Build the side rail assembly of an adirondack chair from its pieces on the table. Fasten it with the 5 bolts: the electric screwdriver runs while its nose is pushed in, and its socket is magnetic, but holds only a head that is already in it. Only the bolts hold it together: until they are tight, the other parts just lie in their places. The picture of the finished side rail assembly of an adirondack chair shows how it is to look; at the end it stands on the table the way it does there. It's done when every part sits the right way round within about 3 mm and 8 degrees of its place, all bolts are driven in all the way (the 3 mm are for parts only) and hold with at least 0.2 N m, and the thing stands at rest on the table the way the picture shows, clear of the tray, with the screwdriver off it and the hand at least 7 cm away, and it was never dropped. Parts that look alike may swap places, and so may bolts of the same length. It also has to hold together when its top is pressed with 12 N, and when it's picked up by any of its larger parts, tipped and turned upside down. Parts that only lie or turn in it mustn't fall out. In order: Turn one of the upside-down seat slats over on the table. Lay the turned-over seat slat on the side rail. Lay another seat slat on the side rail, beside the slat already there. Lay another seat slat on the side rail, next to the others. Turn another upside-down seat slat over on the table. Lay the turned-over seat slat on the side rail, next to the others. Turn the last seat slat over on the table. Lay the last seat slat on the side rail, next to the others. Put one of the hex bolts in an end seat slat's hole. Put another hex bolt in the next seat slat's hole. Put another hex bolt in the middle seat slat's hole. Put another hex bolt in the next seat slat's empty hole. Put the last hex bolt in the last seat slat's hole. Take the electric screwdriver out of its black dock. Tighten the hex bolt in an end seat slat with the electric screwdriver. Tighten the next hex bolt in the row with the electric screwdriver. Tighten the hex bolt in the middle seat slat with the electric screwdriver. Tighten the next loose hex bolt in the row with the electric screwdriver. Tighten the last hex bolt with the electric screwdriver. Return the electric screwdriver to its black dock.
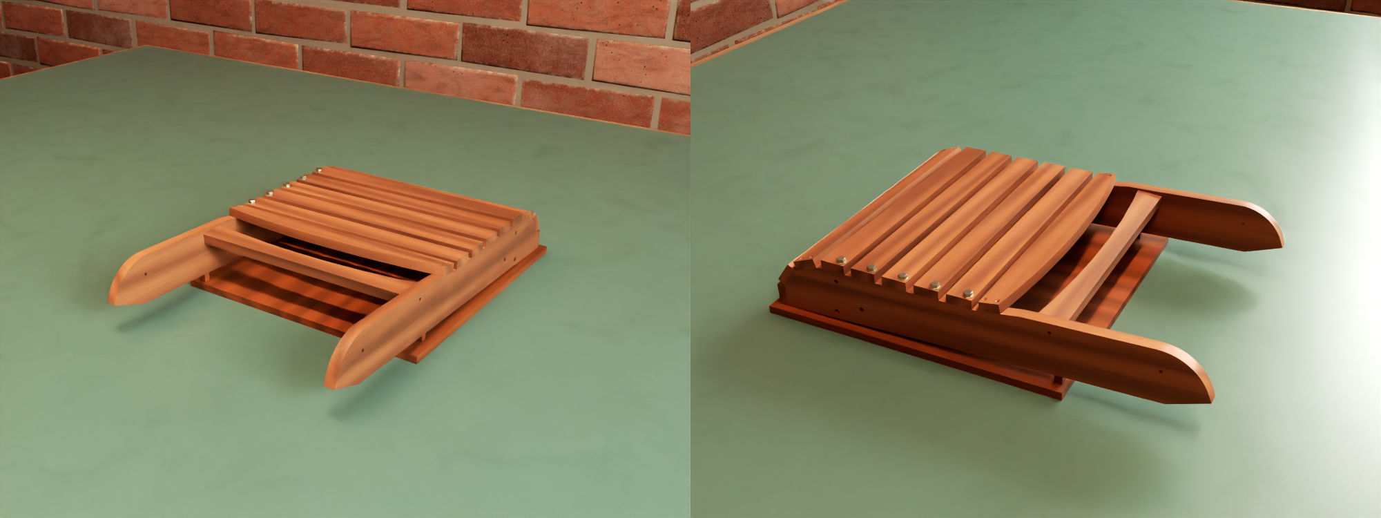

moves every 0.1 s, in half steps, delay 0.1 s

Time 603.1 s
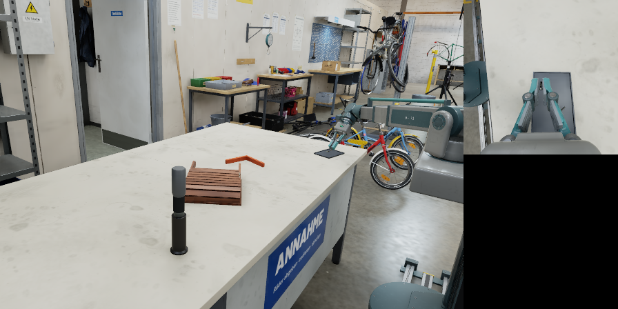C518 R633614669450574456428493570006e667567668

R415462406533460501500
R414472403533458501500
R411480403535458503500
R410486402534456504500
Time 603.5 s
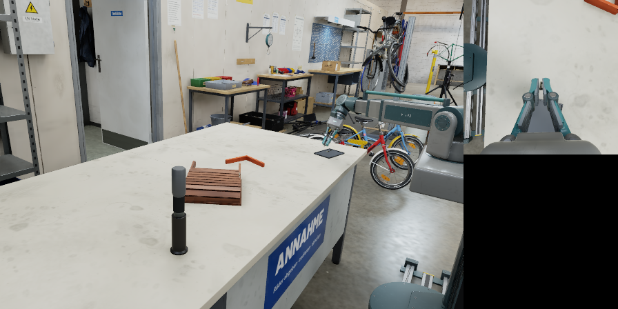C518 R619608654460583460415482549006e651559651

R410490402535456505500
R409496404534456507500
R410498402534456507500
R408500401534454507500
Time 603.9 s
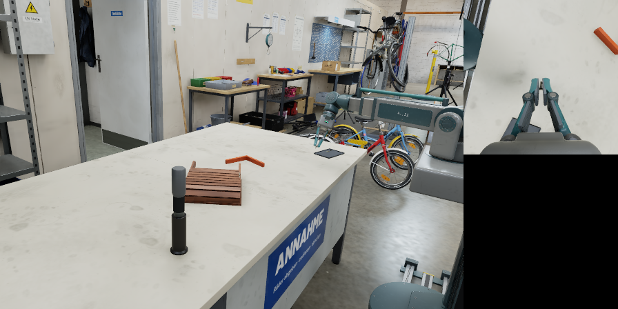C518 R604606638467589469406473522006e636555632

R410500402533454509500
R410500402533454509500
R410500402532454510500
R408500401532452510500
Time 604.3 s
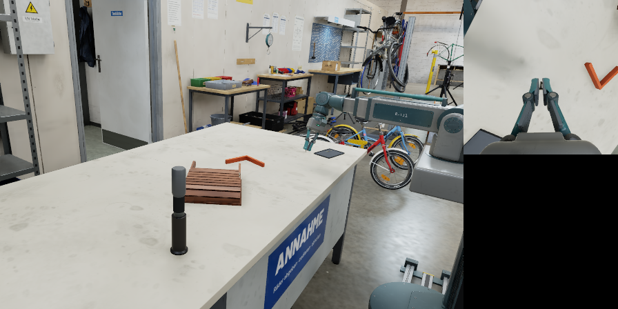C518 R591606624470593477405468494006e626554619

R408500401534452511500
R410500402532452513500
R411498403532452513500
R411500403530452514500
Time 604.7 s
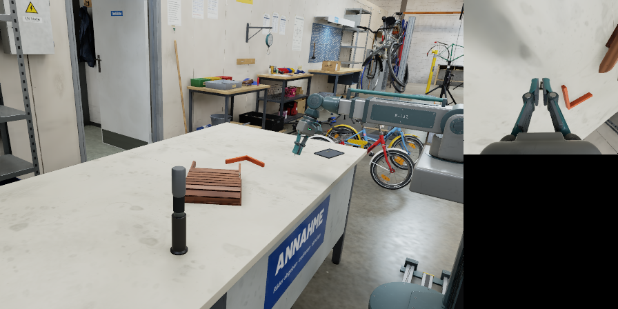C518 R575607607470594487413467463006e614553601

R408500401530452514500
R407502403531452515500
R405500402531452515500
R407500403530452516500
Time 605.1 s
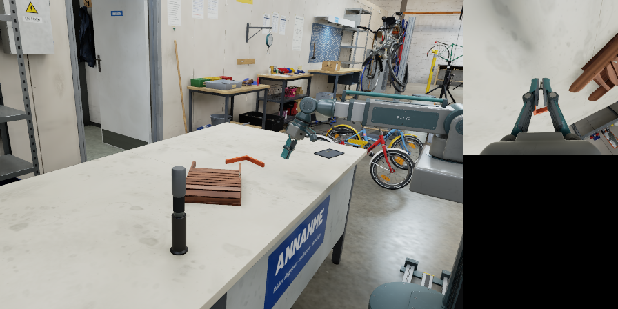C518 R558607590465593496432472432006e601554580

R408498401528452515500
R408498401527452517500
R405498402529452518500
R405498402528454520500
